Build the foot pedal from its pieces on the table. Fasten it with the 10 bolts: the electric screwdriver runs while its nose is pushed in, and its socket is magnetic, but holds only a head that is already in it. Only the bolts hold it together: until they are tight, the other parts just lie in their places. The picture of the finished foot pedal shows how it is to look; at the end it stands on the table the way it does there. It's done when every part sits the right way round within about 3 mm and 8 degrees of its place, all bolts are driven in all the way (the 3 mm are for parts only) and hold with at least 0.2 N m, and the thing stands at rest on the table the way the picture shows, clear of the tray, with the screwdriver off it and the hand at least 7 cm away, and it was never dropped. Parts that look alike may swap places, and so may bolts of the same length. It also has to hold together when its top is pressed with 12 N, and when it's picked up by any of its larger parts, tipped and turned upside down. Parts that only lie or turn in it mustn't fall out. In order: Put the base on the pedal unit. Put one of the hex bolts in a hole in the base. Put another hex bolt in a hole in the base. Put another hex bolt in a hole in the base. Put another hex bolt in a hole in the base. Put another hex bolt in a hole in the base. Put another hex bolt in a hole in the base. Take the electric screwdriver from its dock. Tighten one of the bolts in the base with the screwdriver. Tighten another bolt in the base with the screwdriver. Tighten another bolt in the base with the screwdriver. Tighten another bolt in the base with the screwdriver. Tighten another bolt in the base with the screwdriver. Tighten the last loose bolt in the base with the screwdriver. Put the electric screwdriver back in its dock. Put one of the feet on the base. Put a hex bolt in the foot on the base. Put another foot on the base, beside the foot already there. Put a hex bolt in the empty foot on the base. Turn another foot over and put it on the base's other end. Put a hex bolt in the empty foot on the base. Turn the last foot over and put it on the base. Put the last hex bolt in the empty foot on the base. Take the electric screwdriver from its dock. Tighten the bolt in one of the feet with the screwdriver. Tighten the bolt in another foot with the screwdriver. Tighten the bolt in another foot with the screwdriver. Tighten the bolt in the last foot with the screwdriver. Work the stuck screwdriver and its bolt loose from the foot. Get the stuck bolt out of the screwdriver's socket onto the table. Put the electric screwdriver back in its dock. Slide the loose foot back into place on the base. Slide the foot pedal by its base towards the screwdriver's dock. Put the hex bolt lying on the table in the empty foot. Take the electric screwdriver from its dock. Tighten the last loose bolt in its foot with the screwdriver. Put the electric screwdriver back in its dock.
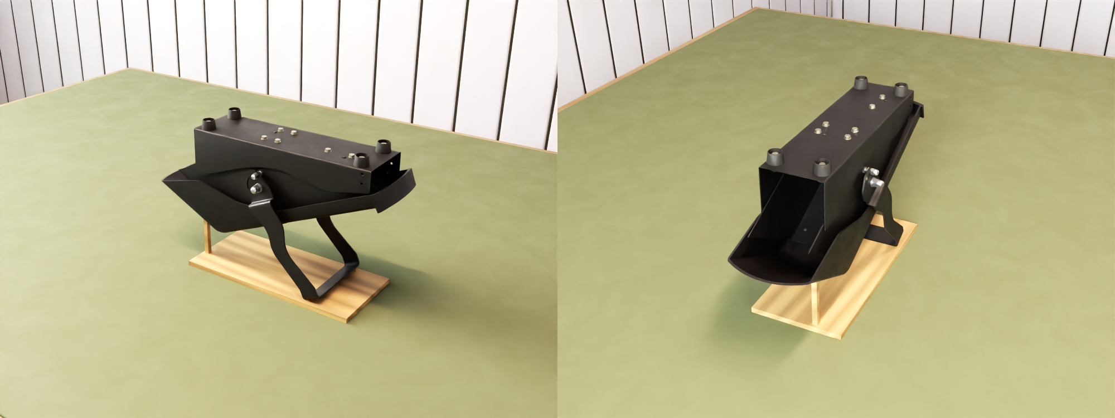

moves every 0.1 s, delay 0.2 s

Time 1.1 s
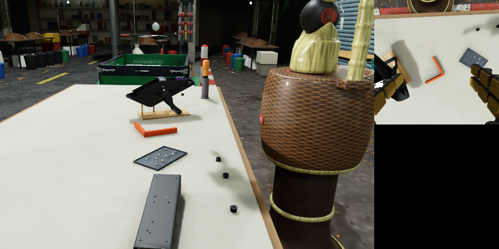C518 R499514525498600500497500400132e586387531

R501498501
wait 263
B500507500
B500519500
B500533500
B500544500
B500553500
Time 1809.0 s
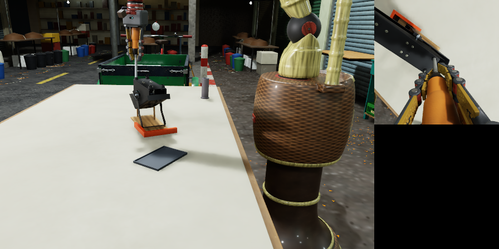C518 R449533573498600507411495546025e546419570

hold
hold
hold
hold
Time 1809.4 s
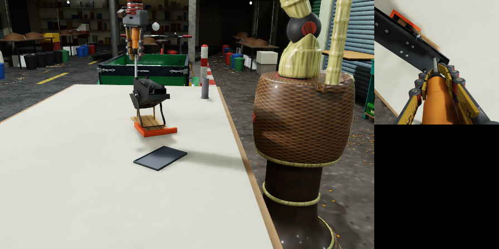C518 R449533573498600506411495546025e546419570

hold
hold
hold
hold
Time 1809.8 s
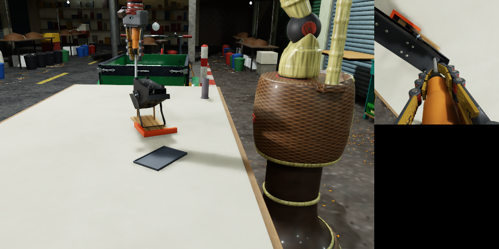C518 R449533573498600506411495546025e546419570

hold
hold
hold
hold
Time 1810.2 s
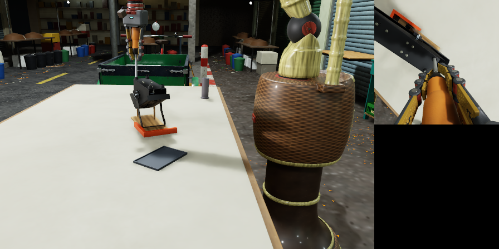C518 R449533573498600506411495546025e546419570

hold
hold
hold
hold
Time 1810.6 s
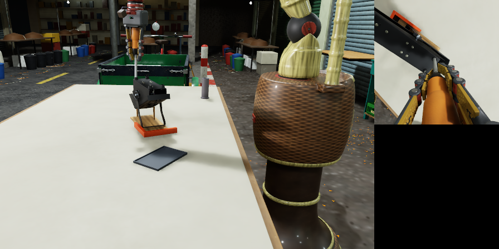C518 R449533573498600505411495546025e546419570

hold
hold
hold
hold
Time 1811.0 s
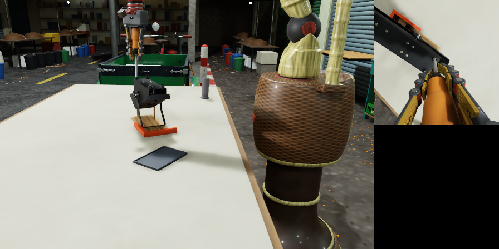C518 R449533573498600506411496546025e546419570

hold
hold
hold
hold
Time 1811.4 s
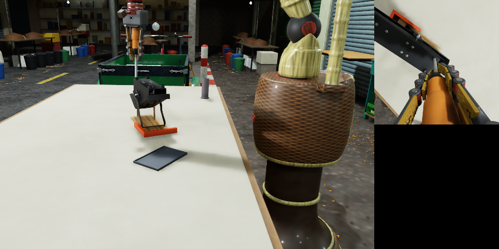C518 R449533573498600507411495546025e546419570

hold
hold
hold
hold
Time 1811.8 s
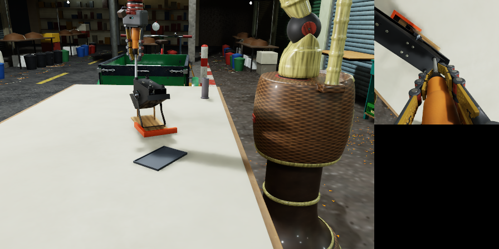C518 R449533573498600505411496546025e546419570

hold
hold
hold
hold
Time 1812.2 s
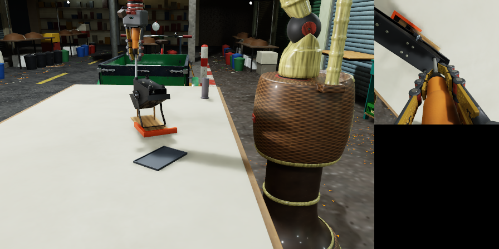C518 R449533573498600505411496546025e546419570

hold
hold
hold
hold
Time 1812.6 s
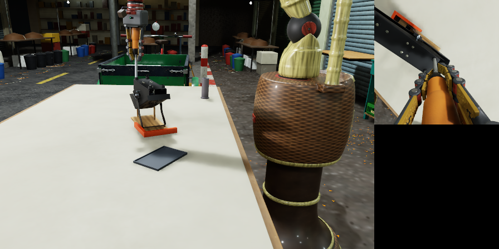C518 R449533573498600505411496546025e546419570

hold
hold
hold
hold
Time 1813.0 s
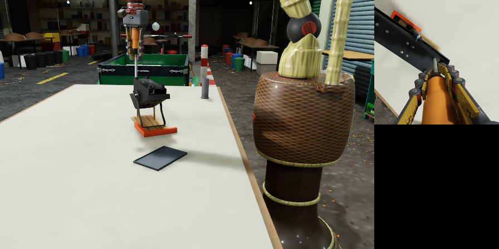C518 R449533573498600505411496546025e546419570

R502499500501500499537
hold
R501498499
hold
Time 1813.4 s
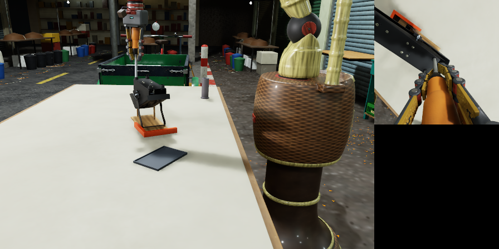C518 R449533573498600506411496546025e546419570

hold
hold
R501498502
R502491502499500500500
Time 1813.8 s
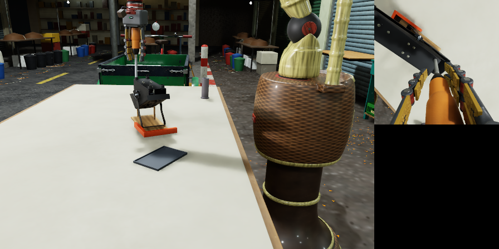C518 R449533572499600505411496546050e546419570

R502481502498500500500
R502474503497500500500
R502473504497500500500
R502473504497500500500
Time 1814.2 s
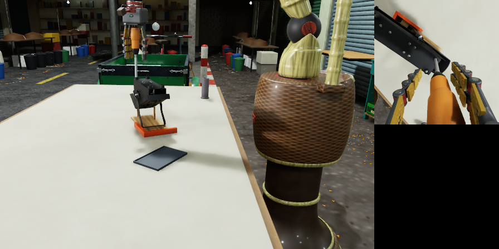C518 R449530572499600504411497546066e546418570

R501473503497500500500
R502473503496500500500
R502474503496500499500
R502481503
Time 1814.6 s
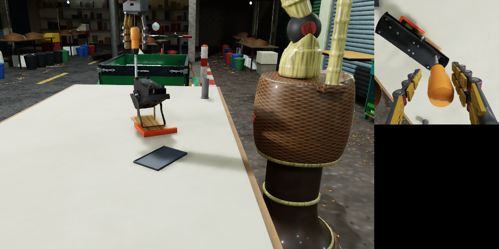C518 R450520574499600500411499546066e549416572

R501491501
hold
hold
hold
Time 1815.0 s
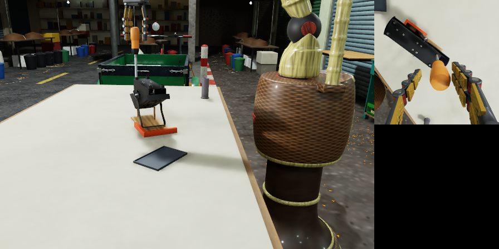C518 R450513574499600497411501546066e551414573

hold
hold
hold
hold
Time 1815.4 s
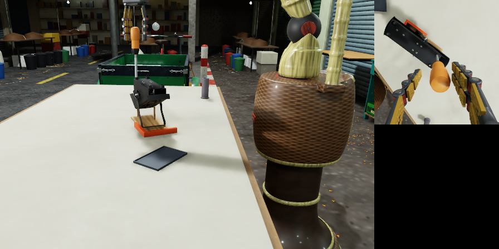C518 R450513574500600497411501546066e551414573

hold
hold
hold
hold
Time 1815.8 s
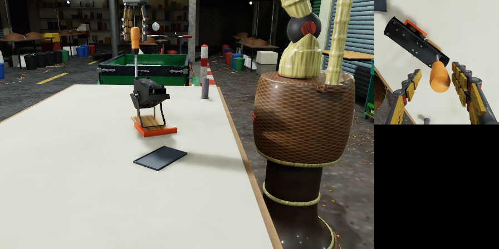C518 R450513574500600497411501546066e551414573

hold
hold
hold
hold
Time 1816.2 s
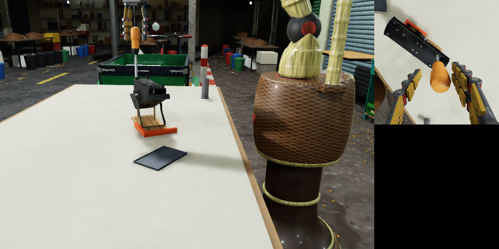C518 R450513574500600497411501546066e551414573

hold
hold
hold
hold
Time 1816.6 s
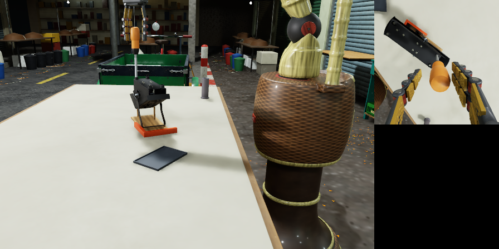C518 R450513574500600497411501546066e551414573

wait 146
R501498501500500500484
R501498502499500500500
hold
R500498502498500500500
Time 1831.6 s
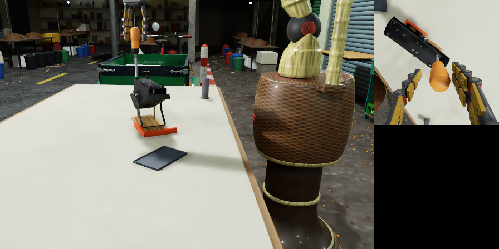C518 R450513574500600497411501546066e551414573

hold
R499498502
R499497501499500500500
hold
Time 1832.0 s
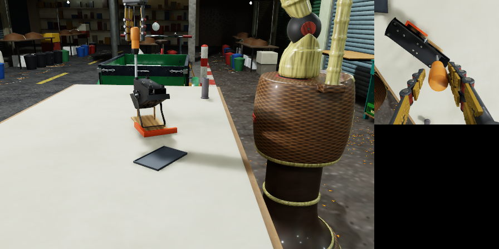C518 R449513574500600495411502546050e550415574

hold
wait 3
R501499501
hold
hold
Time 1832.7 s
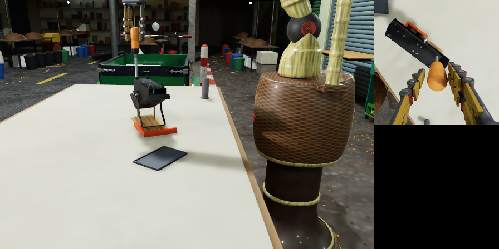C518 R449512574500600494411503546050e550415574

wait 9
R502498501500500500470
hold
hold
hold
hold
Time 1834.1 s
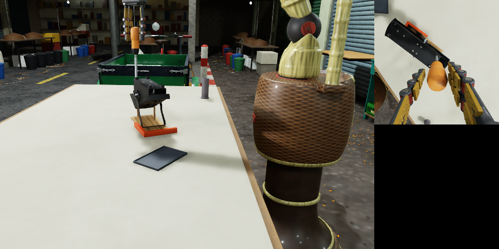C518 R449512575500600494411503546050e550415574

hold
hold
hold
hold
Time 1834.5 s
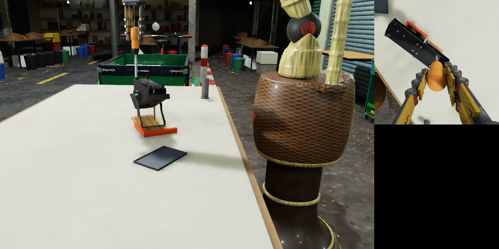C518 R449512575500600494411503546036e550415574

hold
hold
hold
hold
